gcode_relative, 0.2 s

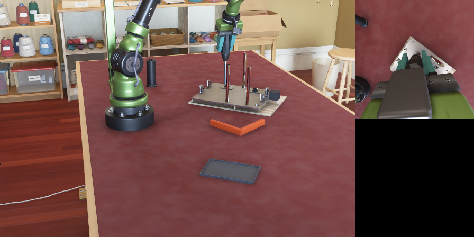R 414 224 190, -3 38 -92, 99 11 1, 37. Camera -162 -1522 617, 20 91 -37, 98 -22 -1

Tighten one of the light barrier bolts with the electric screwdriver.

G91 G1 X0.0 Y0.0 Z0.0 A0.0 B0.0 C0.0 S20.4
